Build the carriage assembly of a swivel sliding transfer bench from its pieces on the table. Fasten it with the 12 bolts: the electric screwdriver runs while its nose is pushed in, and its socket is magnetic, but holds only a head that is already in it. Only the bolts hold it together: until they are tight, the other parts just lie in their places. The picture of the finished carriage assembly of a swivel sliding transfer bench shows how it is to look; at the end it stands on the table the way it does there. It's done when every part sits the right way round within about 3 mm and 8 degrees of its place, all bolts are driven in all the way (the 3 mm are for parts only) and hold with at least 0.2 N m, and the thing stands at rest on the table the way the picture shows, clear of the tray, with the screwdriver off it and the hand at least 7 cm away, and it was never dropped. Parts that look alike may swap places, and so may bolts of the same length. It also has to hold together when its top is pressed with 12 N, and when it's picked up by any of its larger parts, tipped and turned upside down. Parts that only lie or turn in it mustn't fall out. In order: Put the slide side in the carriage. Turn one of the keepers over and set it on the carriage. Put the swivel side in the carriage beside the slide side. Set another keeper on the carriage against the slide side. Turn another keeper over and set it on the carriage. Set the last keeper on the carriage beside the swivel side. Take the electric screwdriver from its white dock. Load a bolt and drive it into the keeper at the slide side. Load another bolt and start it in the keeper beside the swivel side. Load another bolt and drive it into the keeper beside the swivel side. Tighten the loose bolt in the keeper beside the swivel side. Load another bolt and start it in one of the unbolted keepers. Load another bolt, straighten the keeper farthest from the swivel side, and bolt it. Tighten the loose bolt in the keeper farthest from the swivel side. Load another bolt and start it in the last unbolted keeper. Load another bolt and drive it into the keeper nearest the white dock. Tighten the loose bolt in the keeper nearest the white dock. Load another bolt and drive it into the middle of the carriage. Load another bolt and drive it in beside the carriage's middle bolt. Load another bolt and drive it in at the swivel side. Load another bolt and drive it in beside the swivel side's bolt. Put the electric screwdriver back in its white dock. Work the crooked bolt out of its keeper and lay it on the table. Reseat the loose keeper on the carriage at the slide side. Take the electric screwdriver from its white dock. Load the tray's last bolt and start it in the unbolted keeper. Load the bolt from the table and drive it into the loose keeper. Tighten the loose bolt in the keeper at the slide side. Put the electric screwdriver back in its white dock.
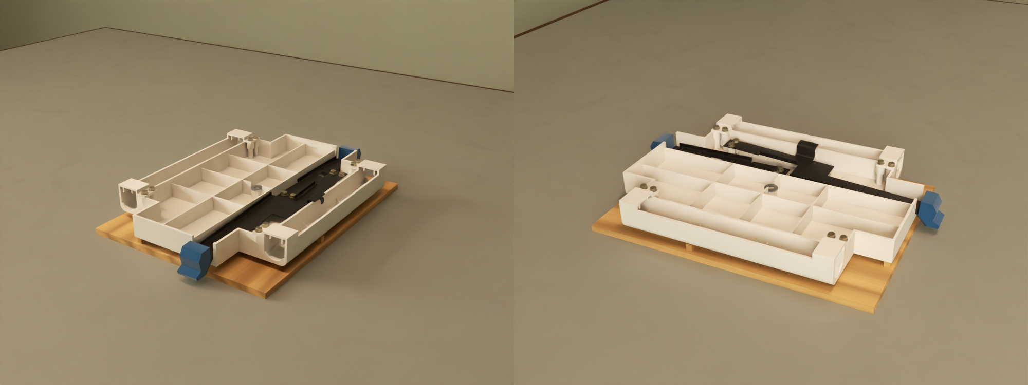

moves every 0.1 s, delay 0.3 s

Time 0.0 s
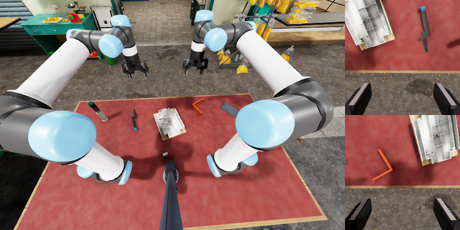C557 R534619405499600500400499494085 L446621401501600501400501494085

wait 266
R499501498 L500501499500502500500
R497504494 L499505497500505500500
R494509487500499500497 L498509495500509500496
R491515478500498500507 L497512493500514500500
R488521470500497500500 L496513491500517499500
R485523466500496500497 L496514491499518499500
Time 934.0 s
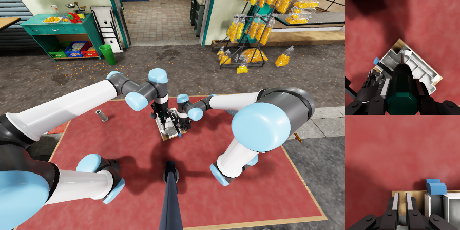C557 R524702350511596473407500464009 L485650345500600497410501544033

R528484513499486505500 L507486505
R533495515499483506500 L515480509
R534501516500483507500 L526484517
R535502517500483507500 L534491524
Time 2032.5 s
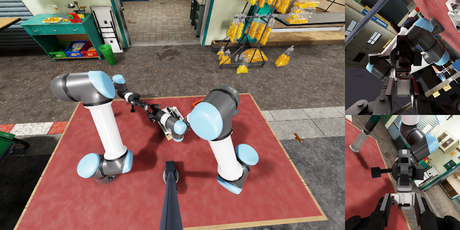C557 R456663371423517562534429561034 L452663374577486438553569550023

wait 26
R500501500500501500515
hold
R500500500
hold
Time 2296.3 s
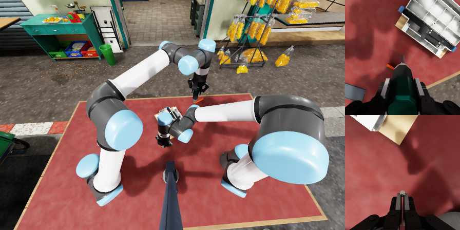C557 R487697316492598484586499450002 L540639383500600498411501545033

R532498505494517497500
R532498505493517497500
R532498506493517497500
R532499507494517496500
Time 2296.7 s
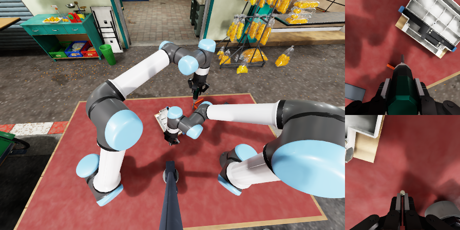C557 R500694319491597477571490430002 L539639383500600498411501545033

R534500507494517496500
R533500505494517496500
R532499505493517495500
R532499504493516495500
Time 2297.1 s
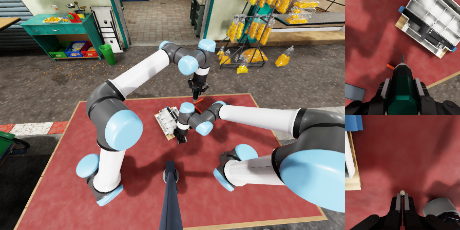C557 R514693321488595471550480416002 L539639383500600498411501545033

R532500504493516495500
R533500504493516494500
R534499504493516494500
R534499505493516494500
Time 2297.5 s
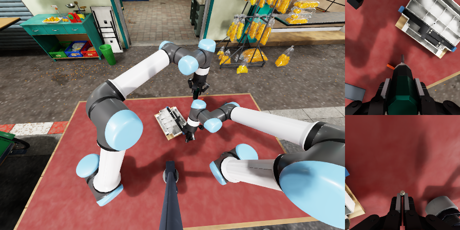C557 R529693323484592464526469408002 L540639383500600498411501545033

R534499505492516494500
R533499505492515493500
R533499506492515493500
R533499506492515493500
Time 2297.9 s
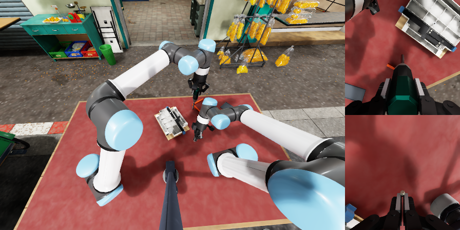C557 R543692325480589459500458409002 L539639384500600498411501545033

R532499506492515493500
R530499507492515493500
R527499509492514492500
R524499511491514492500
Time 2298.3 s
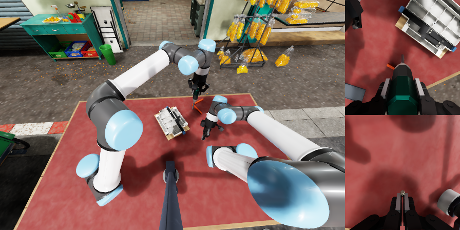C557 R558692327477586454476449418002 L539639383500600498411501545033

R520499513491514492500
R515499515491514492500
R510499518492514492500
R505499520491514492500
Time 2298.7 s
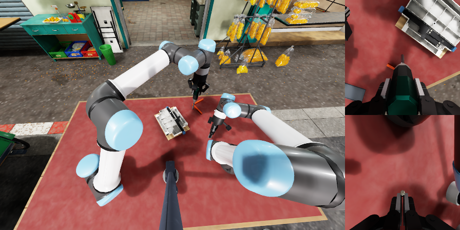C557 R569691331475582448453443433002 L539639384500600498411501545033

R499500522491514492500
R494500524492513492500
R490500525492513492500
R488499527491513491500
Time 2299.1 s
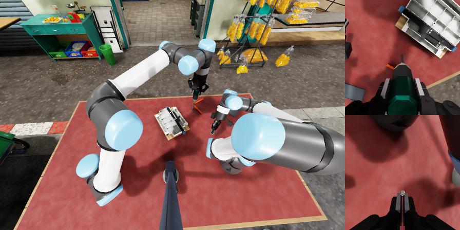C557 R572691340472577443433442454002 L539639384500600498411501545033

R487499528491513492500
R486500530491513492500
R485500530490513491500
R485499530490513491500
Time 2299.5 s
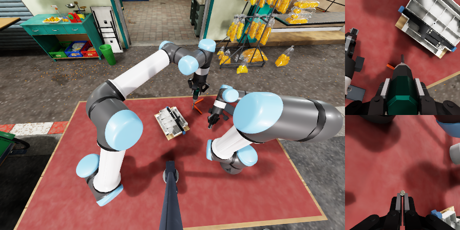C557 R568691351471573439419447475002 L539639383500600498411501545033

R485499531490513491500
R484498530490512491500
R484498529490512491500
R485500529490512490500
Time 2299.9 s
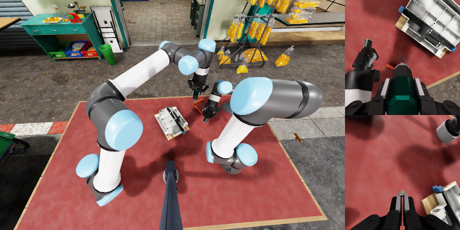C557 R561690366468567433409459503002 L540639383500600498411501545033

R486501529490512490500
R485501529490511491500
R485501529490511491500
R484501528490512490500
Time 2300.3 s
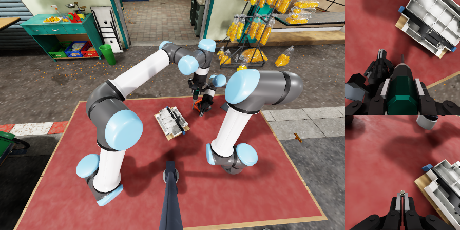C557 R555690378466562429406473522002 L540639383500600498411501545033

R484500521491511491500
R482499503493508494500
R482499487496504496500
R486499483498502498500
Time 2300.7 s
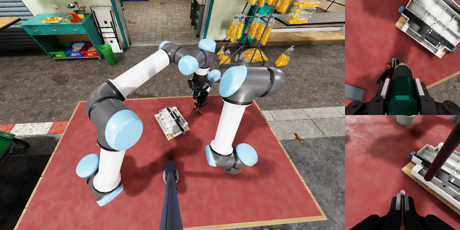C557 R548690390463557427409492540002 L539639383500600498411501545033

R492500487 L500499500
R497500493
hold
hold
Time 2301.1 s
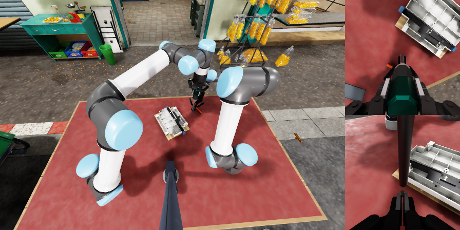C557 R541690385462554425411500546002 L539639384500600498411501545033

hold
hold
hold
hold
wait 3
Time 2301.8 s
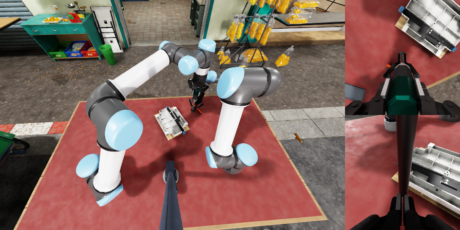C557 R541690385462554425411500546002 L539639383500600498411501545033

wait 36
L500501499
L499505496
L498508495
R500499500 L499506497
L500503499500497500500
L500502500500490500500
L500502500500484500500
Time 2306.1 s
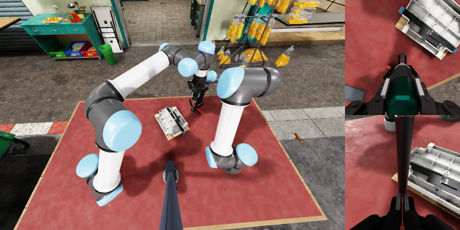C557 R541690385462554425411500546002 L539642382500600498411501545033

L500502500500482500500
L500503500500482500500
L500503500500482500500
L500502500500482500500
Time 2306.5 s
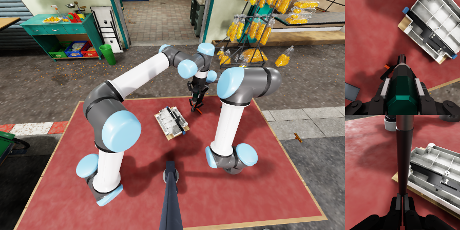C557 R541690385462555426411500546002 L539642382500600498404501529033

L500502500500482500500
L500502500500487500500
L500501500500501500500
L500502500500514500500
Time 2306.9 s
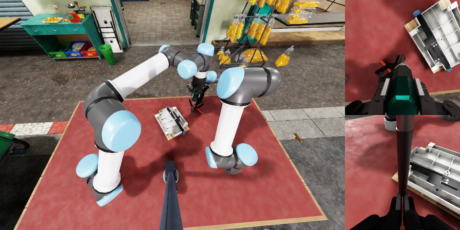C557 R541690385462555426411500546002 L539643382501600497400501498033

L500502500500519500500
L500502500500519500500
L500502500500518500500
R500499500 L500503500500518500500
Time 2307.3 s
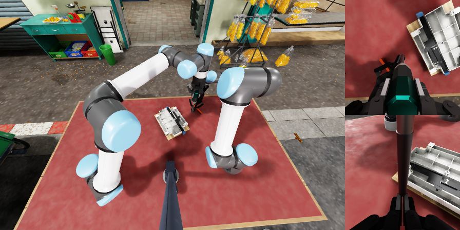C557 R541690385462555426411500546002 L539643382501600498401501511033

L500502500500519500500
L500501500500520500500
L500501500500519500500
L500501500500519500500
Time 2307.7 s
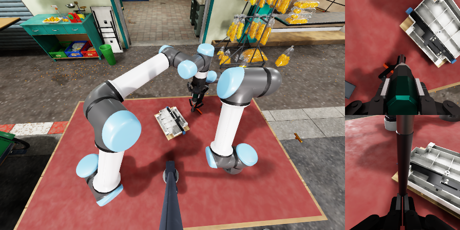C557 R541690385462555426411500546001 L539643382500600498407501538033

R500499500 L500501500501518500500
L500501500501519500500
L500501500500519500500
L500501500500519500500
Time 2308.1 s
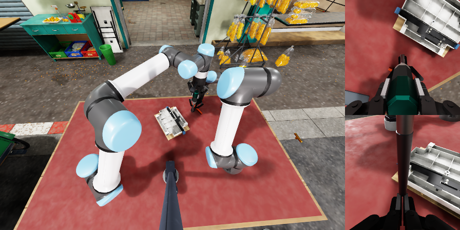C557 R541690385462555426411500546002 L539643382500600498421501562033

L500501500500519500500
L500501500500516500500
hold
L500500500501502500500
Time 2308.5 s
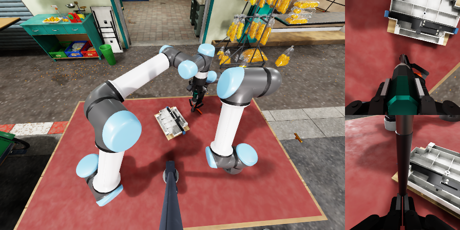C557 R541690385462555426411500546001 L539643382499600499442501581033

hold
hold
hold
hold
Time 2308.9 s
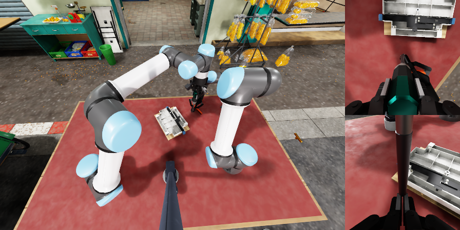C557 R541690385462555426411500546002 L539643382499600499448500585033

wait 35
L500500500
R500499500500500500506 L500499500
hold
hold
hold
L500497499
L499493498
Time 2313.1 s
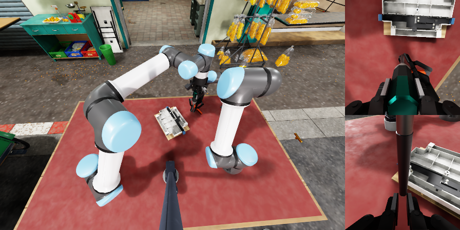C557 R541690385462555426411500546012 L539643382499600499448500585033

R501500501 L498489495
R503500505 L494487489
R504500507 L492488486
R502500505 L494492490
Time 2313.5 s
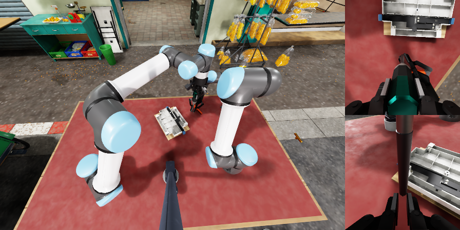C557 R541690385462555426411500546012 L539641381499600499448500585033

hold
R500500500 L500500500499500500500
hold
hold
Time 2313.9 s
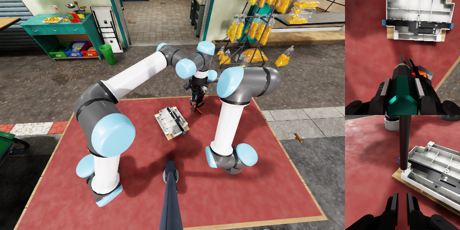C557 R542690387462555426411500546012 L536638377499600500448500585033

hold
hold
hold
hold
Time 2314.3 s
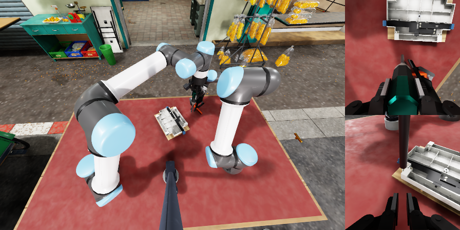C557 R542690387462555426411500546012 L536638377499600499448501585033

hold
hold
hold
hold
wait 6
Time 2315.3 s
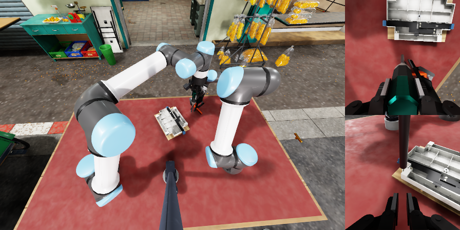C557 R542690387462555426411500546012 L536638377499600499448501585033

hold
hold
hold
hold
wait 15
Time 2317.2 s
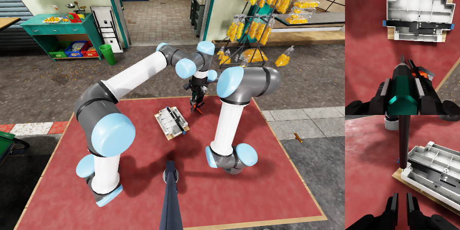C557 R542690387462555426411500546012 L536638377499600499448501585033

hold
hold
hold
hold
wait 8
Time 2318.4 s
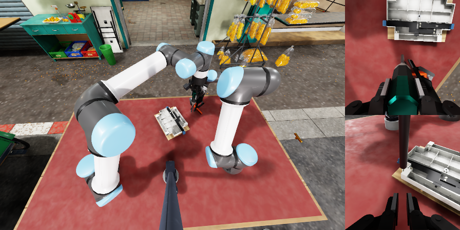C557 R542690387462555426411500546012 L536638377499600499448501585033

hold
hold
hold
hold
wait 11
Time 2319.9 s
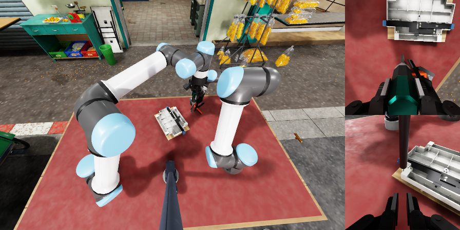C557 R542690387462555426411500546012 L536638377499600499448501585033

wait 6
R501500501 L499499499
R503499506 L497501496500496500500
R506499509501500500500 L495503492500492500500
R509501500505499500500 L491507488500488500500
R510502486511499499500 L487509485500484500500
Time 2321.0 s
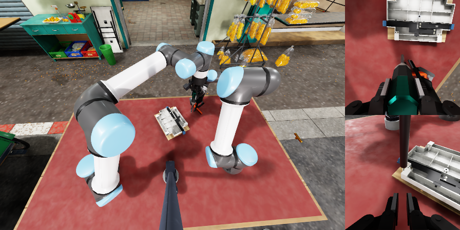C557 R543690388462555426411500546012 L535638376499600499446501584033

R508501472516498498500 L486509484500482500500
R506500464518498498500 L487508483500483500500
R506500459518498498500 L487508482500483500500
R506501458518498497503 L487510483500483501500
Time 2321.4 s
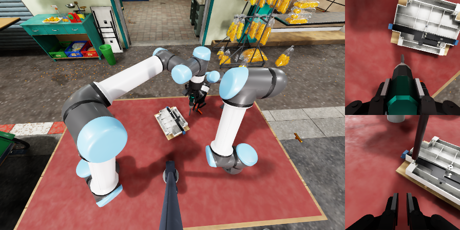C557 R546690383463565433410494544012 L531642370500600498428501570033

R505501461518498497500 L489516486500486501500
R504500462518498497496 L491521489500489500500
R501500463518497497500 L495519494500494500500
R497501466518497497500 L498513498
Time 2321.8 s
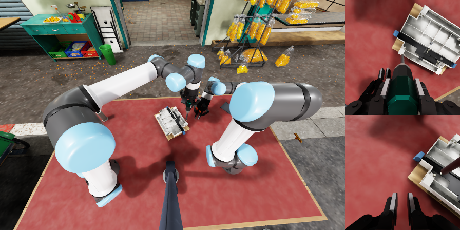C557 R549691365467582452409486539015 L525648363500600498413501550033

R493501469518498496500 L499507500
R490500473517498496500
R486500477517497496500
R482500480517497496500
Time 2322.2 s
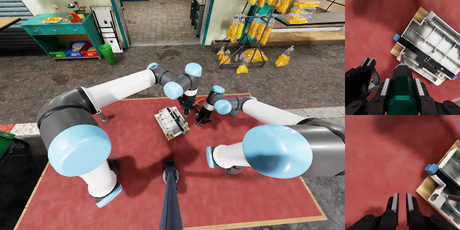C557 R548691350473593475407481531010 L524655362500600498411501545033

R477500483517497495500
R474501486517497495500
R471501490516497495500
R468500492516497494503
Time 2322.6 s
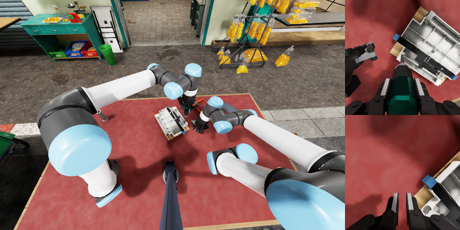C557 R538691340482598502404482520010 L524655362500600498411501545033

R464500496516497494503
R462500499516497494496
R459500500516497494500 L500499500
R456500500517496494500
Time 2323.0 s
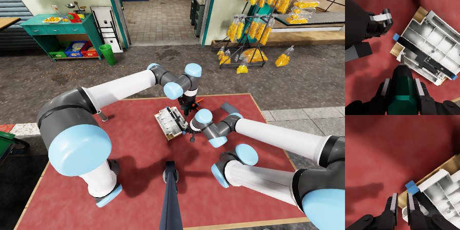C557 R524692337491597524402488512013 L524655362500600498411501545033

R457500500517496494500
R459502500516497494500
R465509500513497495500
R474516500510498496500
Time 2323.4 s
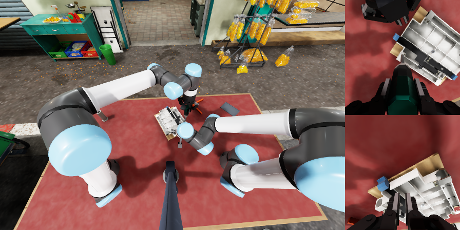C557 R507691337498589545400495506008 L524655362500600498411501545033

R487518501506499498500
R497516501502499500500
R501509501
hold
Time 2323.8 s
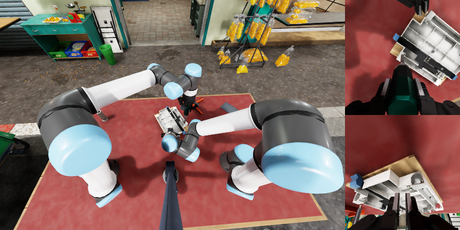C557 R496697337502582558400501503008 L524655362500600498411501545033

hold
hold
hold
hold
hold
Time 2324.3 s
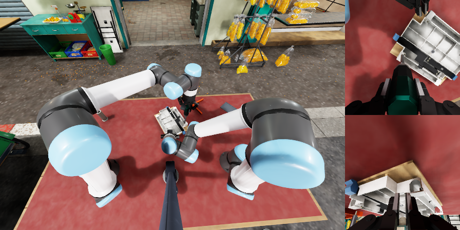C557 R496699337501582558400500502008 L524655362500600498411501545033

hold
hold
hold
hold
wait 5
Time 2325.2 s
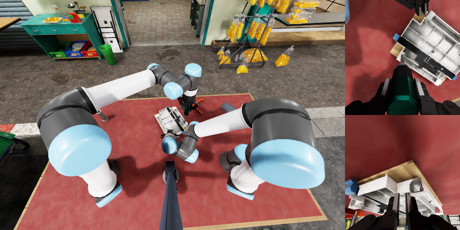C557 R496699337501582558400500502008 L524655362500600498411501545033

hold
hold
hold
hold
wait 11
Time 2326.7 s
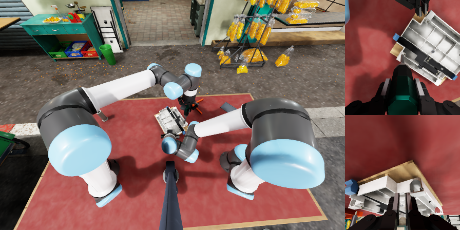C557 R496699337501582558400500502008 L524655362500600498411501545033

hold
hold
hold
hold
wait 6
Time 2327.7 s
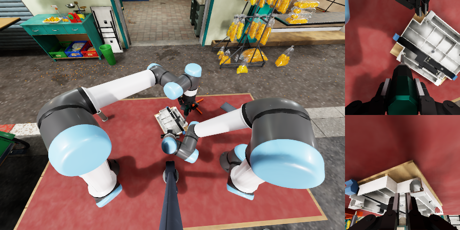C557 R496699337501582558400500502008 L524655362500600498411501545033

hold
hold
hold
hold
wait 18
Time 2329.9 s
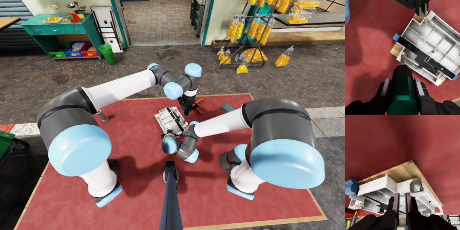C557 R496699337501582558400500502008 L524655362500600498411501545033

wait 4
R500504500 L500500499
R500509499 L500503498
R500515499 L500504497
R499520500 L499504497
R499520500 L499502498
